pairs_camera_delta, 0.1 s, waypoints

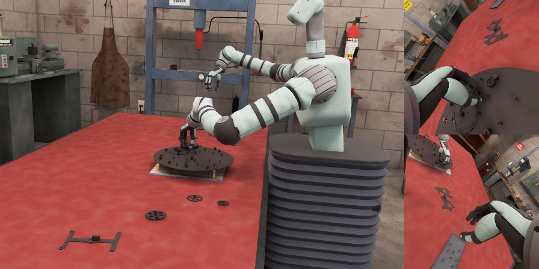R 57 -239 2029, -5 97 25, -82 10 -57, 27, tips 13 20 105, 20 59 106, 5 59 105. L -60 47 1595, -3 97 24, 68 20 -70, 16, tips 13 -24 105, 20 -53 105, 5 -52 105. Base. Camera 501, 5 -97 -25

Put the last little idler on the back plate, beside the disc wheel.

R: position x=-1 y=+0 z=+0 rotation rx=+0.1 ry=-0.4 rz=-0.2 grip=+1 thumb thumb_x=+0 thumb_y=+0 thumb_z=+0 index index_x=+0 index_y=+0 index_z=+0 middle middle_x=+0 middle_y=+0 middle_z=+0 | L: position x=-2 y=+0 z=+1 rotation rx=+0.3 ry=-6.3 rz=-1.7 grip=-14 thumb thumb_x=+0 thumb_y=-5 thumb_z=-2 index index_x=+0 index_y=+0 index_z=+1 middle middle_x=+0 middle_y=+0 middle_z=+0 | base forward=+0 left=-1 turn_left=+0.0
